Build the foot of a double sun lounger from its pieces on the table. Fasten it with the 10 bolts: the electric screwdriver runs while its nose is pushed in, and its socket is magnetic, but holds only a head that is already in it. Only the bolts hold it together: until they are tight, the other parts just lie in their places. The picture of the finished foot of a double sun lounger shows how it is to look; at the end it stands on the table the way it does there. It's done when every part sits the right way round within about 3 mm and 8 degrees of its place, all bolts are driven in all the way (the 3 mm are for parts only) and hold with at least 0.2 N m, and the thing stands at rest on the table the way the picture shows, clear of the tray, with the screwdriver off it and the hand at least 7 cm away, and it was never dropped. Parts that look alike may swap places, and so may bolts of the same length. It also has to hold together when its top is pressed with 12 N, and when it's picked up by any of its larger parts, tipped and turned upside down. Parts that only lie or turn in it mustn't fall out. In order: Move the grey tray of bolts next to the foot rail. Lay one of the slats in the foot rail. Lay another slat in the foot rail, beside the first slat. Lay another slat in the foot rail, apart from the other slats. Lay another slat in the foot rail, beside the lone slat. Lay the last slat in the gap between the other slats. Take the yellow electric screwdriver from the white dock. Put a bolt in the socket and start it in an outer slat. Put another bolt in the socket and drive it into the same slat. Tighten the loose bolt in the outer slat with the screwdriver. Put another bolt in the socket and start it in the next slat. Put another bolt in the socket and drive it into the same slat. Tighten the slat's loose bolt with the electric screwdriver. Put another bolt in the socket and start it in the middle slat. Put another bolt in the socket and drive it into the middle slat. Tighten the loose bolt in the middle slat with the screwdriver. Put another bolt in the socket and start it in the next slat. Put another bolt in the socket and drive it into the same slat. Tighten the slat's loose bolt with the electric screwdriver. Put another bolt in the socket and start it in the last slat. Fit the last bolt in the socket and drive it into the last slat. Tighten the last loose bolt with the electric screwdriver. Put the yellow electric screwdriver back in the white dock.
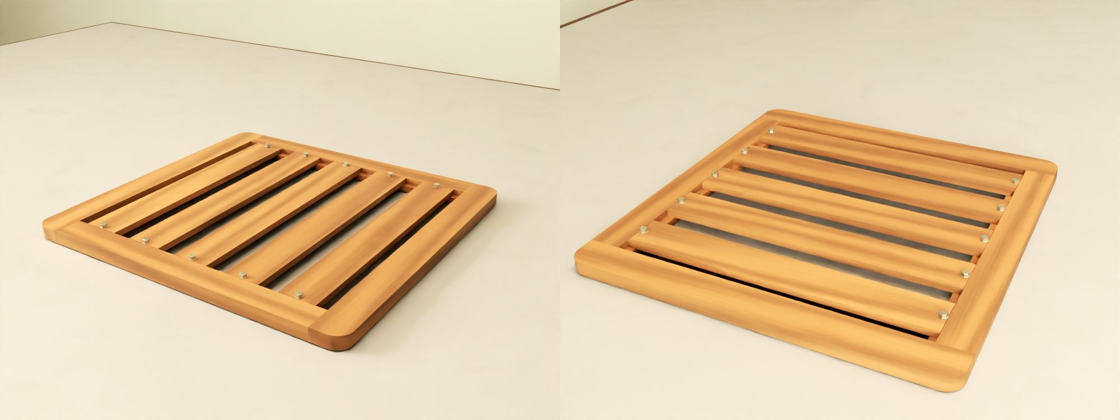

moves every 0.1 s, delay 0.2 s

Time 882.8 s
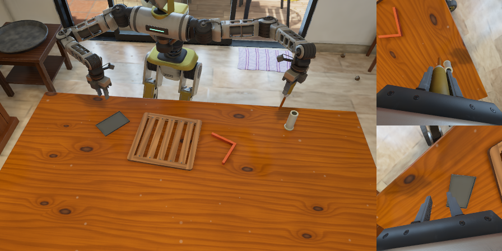C550 R392764522500600500588500452036e346716576 L612730497493600500570505571031e592690562

L524498500501471497500
L520498500501475497500
L514499499500483498500
L508499499500490498500
L503499500
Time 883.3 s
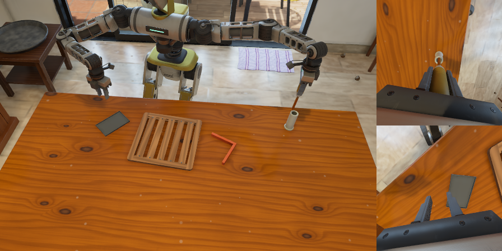C550 R392764522500600500588500452036e345717576 L625730497499600500523500597031e592691557

L501499500500499500500
hold
hold
hold
hold
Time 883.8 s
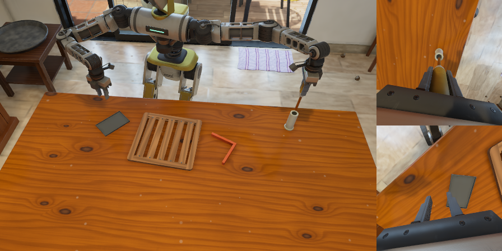C550 R392764522500600500588500452036e345717576 L628730497500600500514500599031e592691556

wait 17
L499500500
L499503500
L500508501
L500516501
L500524501
L500531500
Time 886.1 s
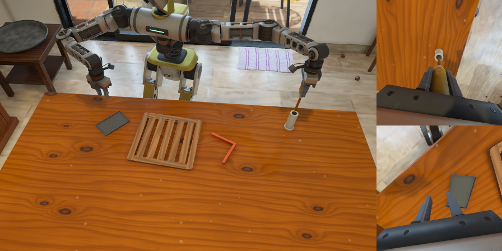C550 R392764522500600500588500452036e345717576 L627732497500600500514500599031e592691557

L500536499
L500537499
L500535499e501507499
L500526500
L500517499
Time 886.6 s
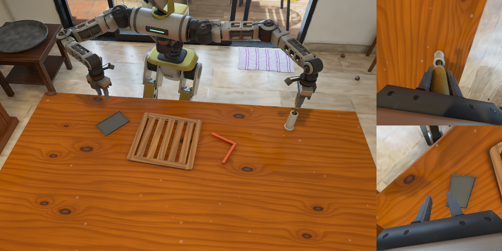C550 R392764522500600500588500452036e345717576 L628751497500600500514500599031e592692558

L500509501
hold
hold
L500498500
hold
hold
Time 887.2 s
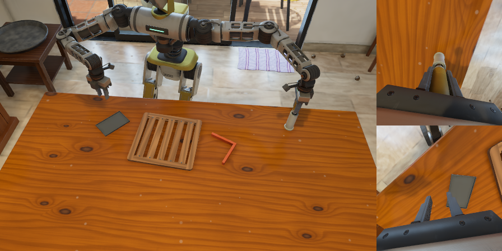C550 R392764522500600500588500452036e346716576 L628758496500600500515500599031e592694558

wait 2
L500500500
L499502500
L499503501
L499504501
L500504500
L500504500
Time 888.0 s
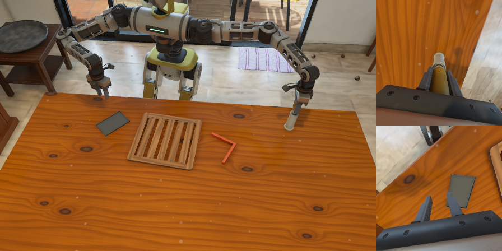C550 R392764522500600500588500452036e346716576 L627759497500600500514500599031e592694558

L500504500
L500504501
L499503500
L499502501
hold
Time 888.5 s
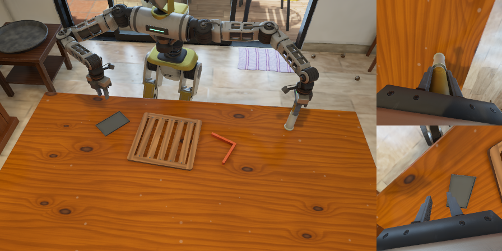C550 R392764522500600500588500452036e346716576 L628761496500600499514501599031e592694557

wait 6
L499501501501500500529
hold
hold
hold
hold
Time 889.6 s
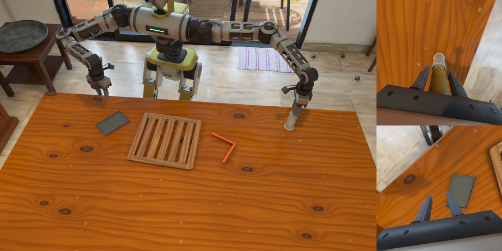C550 R392764522500600500588500452036e346716576 L627762497500600500514500599060e592694557

hold
L500498500
L500493500
L499483500
L499472501
L500463501
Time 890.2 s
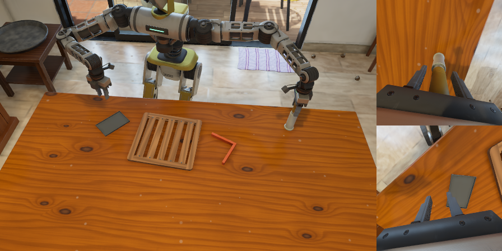C550 R392764522500600500588500452036e346716576 L627758497500600500514500599060e592694558

L501459501
L500459501
L499460501e499500497
L500467500
L500478499
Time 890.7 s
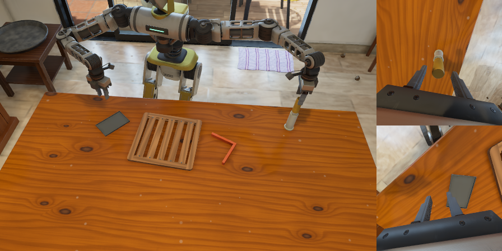C550 R392764522500600500588500452036e346716576 L627739497500600500514500599060e592691559

L500488498
L501495499
hold
hold
hold
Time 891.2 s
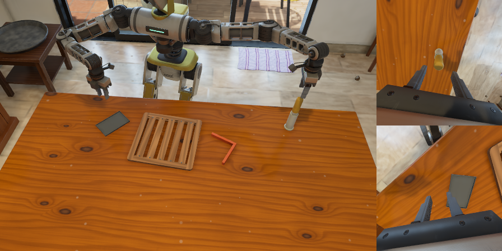C550 R392764522500600500588500452036e345717576 L627730497500600500514500599060e592692556

hold
hold
hold
hold
hold
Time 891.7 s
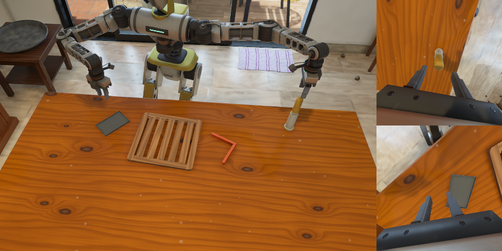C550 R392764522500600500588500452036e345717576 L627731497500600500514500599060e592692556

hold
hold
hold
hold
hold
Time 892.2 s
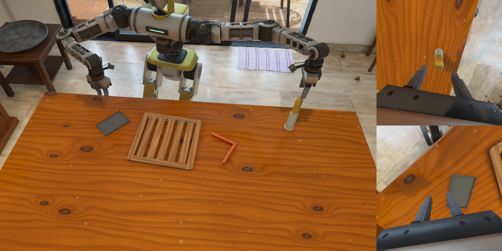C550 R392764522500600500588500452036e345717576 L627731497500600500514500599060e592692556

done
